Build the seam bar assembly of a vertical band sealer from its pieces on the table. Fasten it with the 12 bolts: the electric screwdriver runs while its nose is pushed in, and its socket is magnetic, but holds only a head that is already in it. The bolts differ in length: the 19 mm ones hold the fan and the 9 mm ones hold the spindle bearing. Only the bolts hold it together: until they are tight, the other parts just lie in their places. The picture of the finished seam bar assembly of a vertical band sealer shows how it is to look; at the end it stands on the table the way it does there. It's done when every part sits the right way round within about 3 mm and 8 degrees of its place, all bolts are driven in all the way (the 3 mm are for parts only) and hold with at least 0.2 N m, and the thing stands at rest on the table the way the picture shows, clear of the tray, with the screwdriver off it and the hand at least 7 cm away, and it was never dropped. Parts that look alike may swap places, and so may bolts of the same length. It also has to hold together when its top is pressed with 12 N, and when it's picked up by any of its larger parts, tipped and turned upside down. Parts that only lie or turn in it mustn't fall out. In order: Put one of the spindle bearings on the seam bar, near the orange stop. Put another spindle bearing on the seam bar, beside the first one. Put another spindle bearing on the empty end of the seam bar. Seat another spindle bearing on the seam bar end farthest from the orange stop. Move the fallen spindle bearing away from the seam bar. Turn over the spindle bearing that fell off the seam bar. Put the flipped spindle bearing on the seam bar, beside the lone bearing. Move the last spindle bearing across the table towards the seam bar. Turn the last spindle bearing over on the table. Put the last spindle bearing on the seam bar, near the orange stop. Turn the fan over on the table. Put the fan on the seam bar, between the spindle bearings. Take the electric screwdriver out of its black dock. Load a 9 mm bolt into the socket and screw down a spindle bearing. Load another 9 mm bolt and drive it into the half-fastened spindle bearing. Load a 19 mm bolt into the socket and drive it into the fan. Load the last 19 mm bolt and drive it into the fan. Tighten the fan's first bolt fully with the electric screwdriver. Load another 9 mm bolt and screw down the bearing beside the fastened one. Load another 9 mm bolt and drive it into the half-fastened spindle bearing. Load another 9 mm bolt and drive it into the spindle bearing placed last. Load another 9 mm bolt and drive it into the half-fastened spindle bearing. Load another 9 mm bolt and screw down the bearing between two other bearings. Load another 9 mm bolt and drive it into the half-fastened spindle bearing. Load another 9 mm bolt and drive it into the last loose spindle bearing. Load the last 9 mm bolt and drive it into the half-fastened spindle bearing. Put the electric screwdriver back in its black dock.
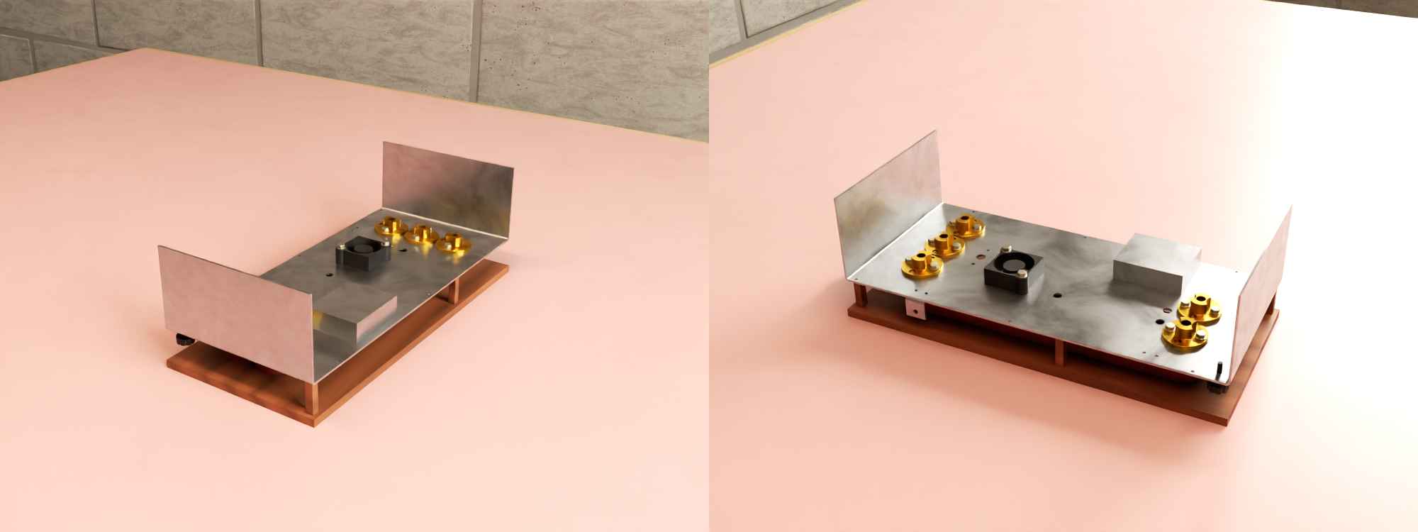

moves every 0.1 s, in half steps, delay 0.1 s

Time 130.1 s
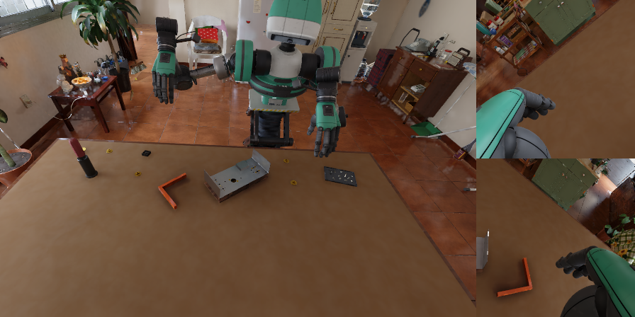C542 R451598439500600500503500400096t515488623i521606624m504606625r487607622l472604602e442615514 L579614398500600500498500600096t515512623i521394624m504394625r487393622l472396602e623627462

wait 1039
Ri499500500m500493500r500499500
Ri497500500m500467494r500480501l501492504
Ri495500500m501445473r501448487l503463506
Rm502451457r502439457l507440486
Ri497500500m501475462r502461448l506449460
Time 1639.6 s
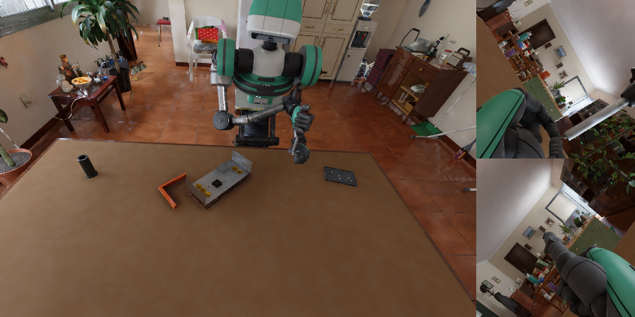C542 R588606419573491432432488428000t567594580i522538571m505532559r489531559l472540570e498654484 L575654427423476441438508578000t518461606i519448608m507455563r490457556l478459551e598662557

L499498502500504500500
L502498501500514500500
L504498501500518500500
L504500501500520500500
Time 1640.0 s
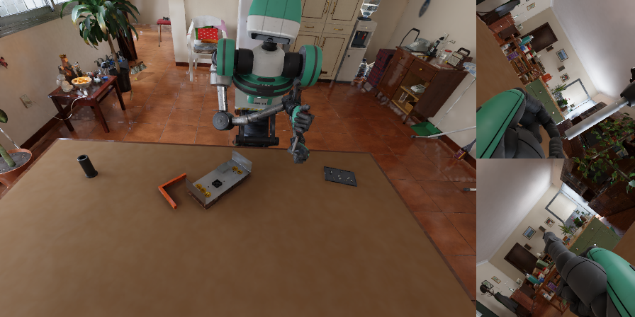C542 R588606419573491432432488428000t567594580i522538571m505532559r489531559l472540570e498654483 L575654427423476441438507578000t518461606i519448608m507455563r490457556l478459551e601662557

L502498501500516500500
L501498503
L501498503500496500500
L499498502500486500500
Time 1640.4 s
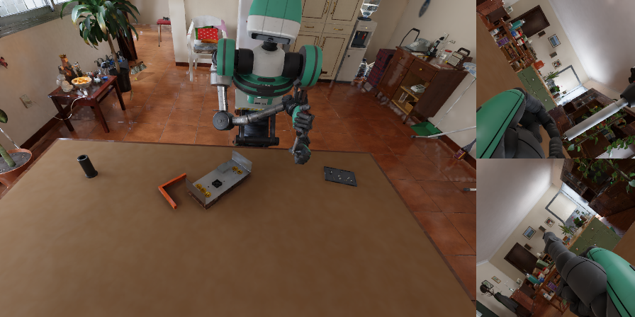C542 R588606419573491432432488428000t567594580i522538571m505532559r489531559l472540570e498654483 L575654427417476450447507584000t518461606i519448608m507455563r490457556l478459551e611662555

Ri500500496 L497498501500486500500
hold
hold
hold
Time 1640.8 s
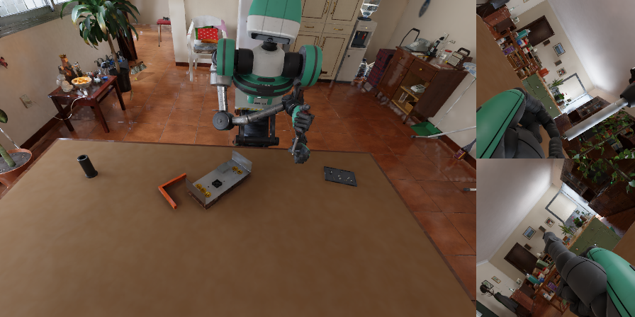C542 R588606419573491432432488428000t567594580i522538571m505532559r489531559l472540570e498654483 L575654427421476444441507580000t517461606i519448608m507455563r490457556l478459551e604662557

hold
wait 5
Lt501497498i501504497
L498498499i501503498m499500501r500500501l500500501
Lt500498499m499501502r500500502
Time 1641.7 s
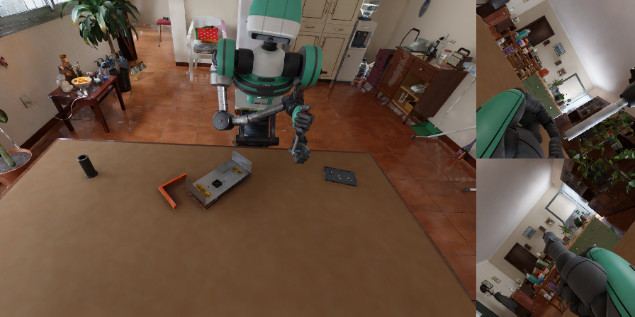C542 R588606419573491432432488428000t567593580i522538571m505532559r489531559l472540570e498654483 L575654427421476444441507580000t518461606i519448608m507455563r490457556l478459551e604662557

L500496500i500502499m500501503r500501503l501501502
Lt500499500m500501503r500501503l501501502
Lm500500503l501501502
Lm500500503r500501502l500501502
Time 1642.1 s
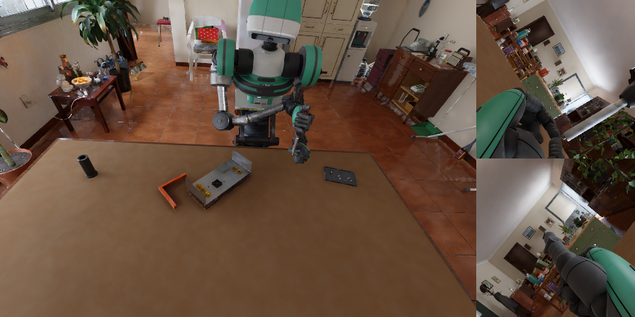C542 R588606419573491432432488428000t567593580i522538571m505532559r489531559l472540570e498654483 L575654427421476444441507580000t517461606i519448608m506456566r490458559l479459553e604662556

hold
L500502500m500500502r500500502l500500502
L500504500
L500506500
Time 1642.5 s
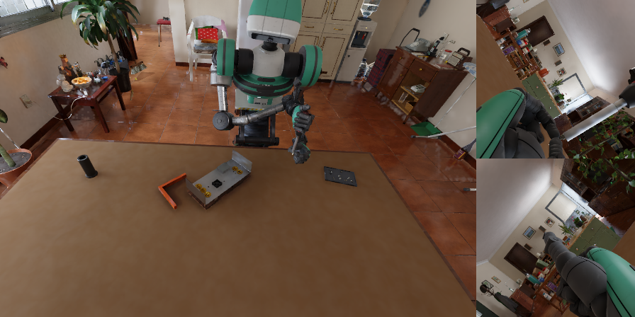C542 R588606419573491432432488428000t567594580i522538571m505532559r489531559l472540570e498654483 L575654427421476444441507580000t517461606i519448608m506456569r490459561l478460555e604662556

L499506502i500501499m500500501
L499506502
L500508500m500500501
L500506500r500501501
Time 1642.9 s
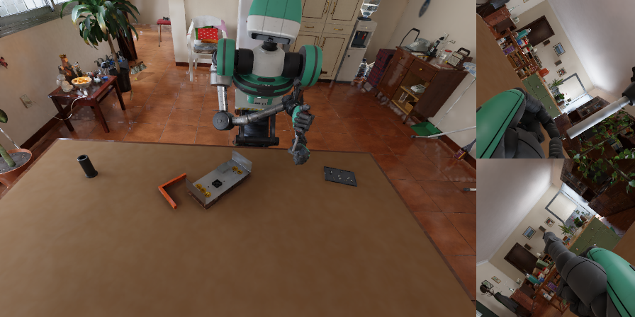C542 R588606419573491432432488428000t567594580i522538571m505532559r489531559l472540570e498654483 L575655427421476444441507580000t517461606i519448608m507457570r490459562l479460556e603662556

hold
hold
hold
hold
L500500500
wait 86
Li500502499m500500501l500500501
L499496502501502498500t501497498i501504497m500500499r500499499l501500500
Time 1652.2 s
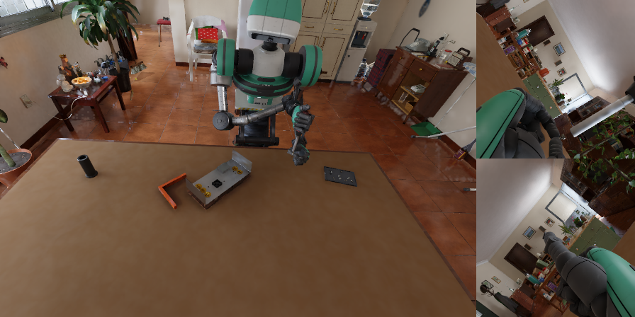C542 R588606419573491432432488428000t567594580i522538571m505532559r489531559l472540570e498654483 L575656427421476444441507580000t517461606i519448608m507457570r490460563l479460556e603662556

L497494501505504496500t501495498i501505497m500500497r500500497l500499498
L497492501505504496500r500500497
L500492500m500500497r500500497l500500498
L500494500m500500497r500499497l500499498
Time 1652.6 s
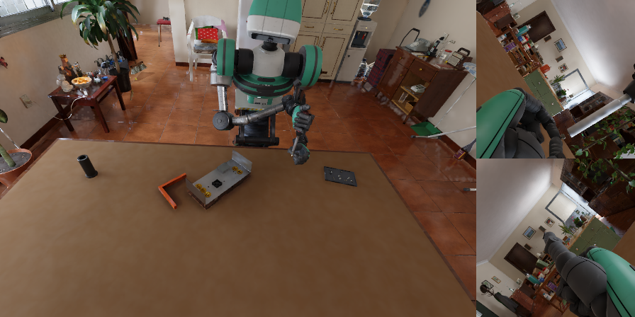C542 R588606419573491432432488428000t567594580i522538571m505532559r489531559l472540570e498654483 L575655427419479445442507582000t518461606i519448608m507457568r490459560l478459555e607662556

L500494500m500500497l500499498
L499494502r500499498l500499498
L499494502m500499498l500500498
L500496500r499499498
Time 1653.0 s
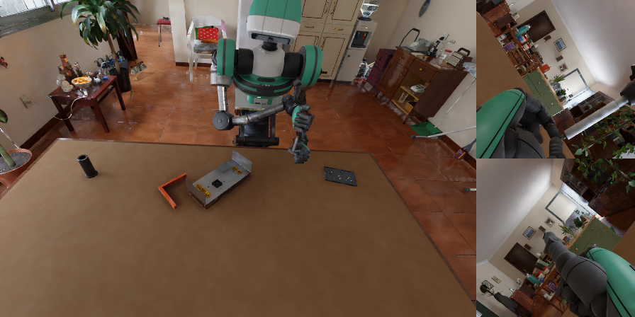C542 R588606419573491432432488428000t567594580i522538571m505532559r489531559l472540570e498654483 L575654427419479445443507582000t518461606i519448608m507457564r490458557l478458552e608662556

L500496500m500499499
L500498500500494500500r499499499
L500498500500486500500
L498498499500488500500r500499500
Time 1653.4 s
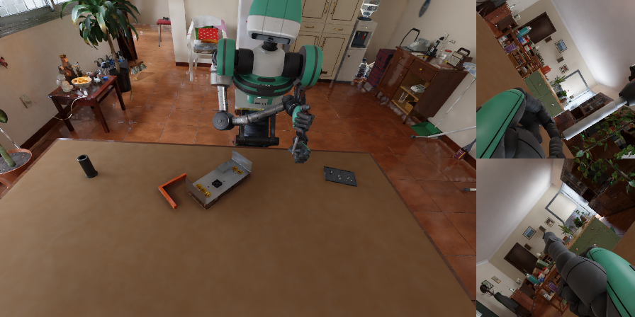C542 R588606419573491432432488428000t567594580i522538571m505532559r489531559l472540570e498654483 L575654427421479443440506580000t518461606i519448608m507455563r490457556l478458551e607662556

hold
L497500501498506499500
L502500501500514500500
L502500501500518500500
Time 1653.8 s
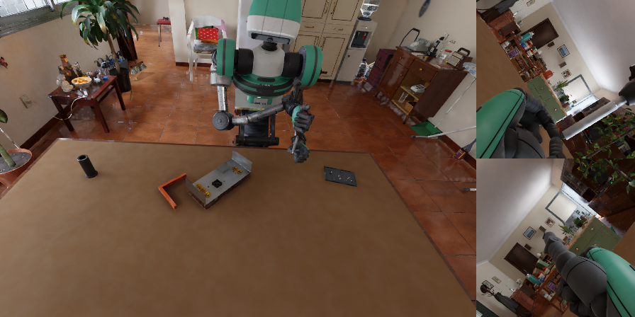C542 R588606419573491432432488428000t567593580i522538571m505532559r489531559l472540570e498654483 L574654427421479442439507579000t518461606i519448608m507455563r490457556l478458551e603662557

L503500502500518500500
L502500504500514500500t500496498
L503498502
L502498501500496500500
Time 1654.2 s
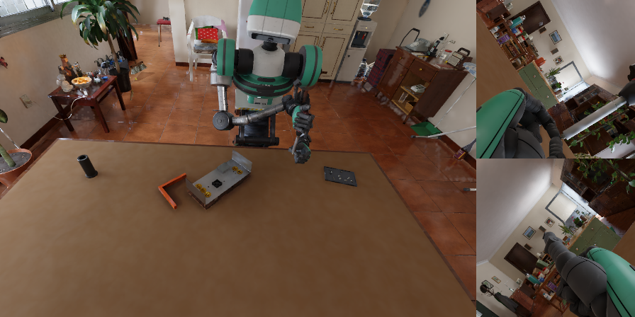C542 R588606419573491432432488428000t567593580i522538571m505532559r489531559l472540570e498654483 L575654427416479450448507585000t518461606i519448608m507455563r490457556l478458551e613662555

L500498500500486500500
L497498501500486500500
hold
L498498499
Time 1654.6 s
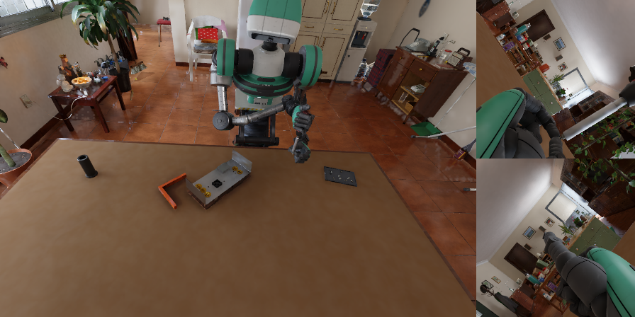C542 R588606419573491432432488428000t567593580i522538571m505532559r489531559l472540570e498654483 L575654427419479445443507582000t518461606i519448608m507455563r490457556l478458551e608662556

hold
hold
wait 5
Lt500497498
Lt500498499i501504498m500500501r500500501l501500501
